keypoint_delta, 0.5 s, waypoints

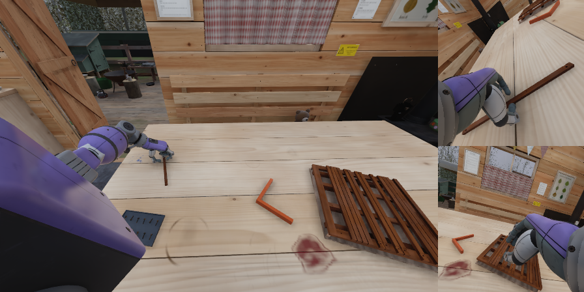R 443 283 36, -29 83 48, 21 -43 88, 22, tips 15 28 124, 23 65 125, 7 65 125, -10 40 66. L -272 508 527, 6 100 2, -94 7 -33, 13, tips 18 -27 107, 17 -66 108, 7 -44 74, -10 -41 66. Base. Head 38 38. Camera 514, 0 62 79, 100 0 0

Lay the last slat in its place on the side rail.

R500500500501498504499502496t500500500m500500500r500500500 L500514500494500498503499501t500500500m500500499r500500500 B500500500
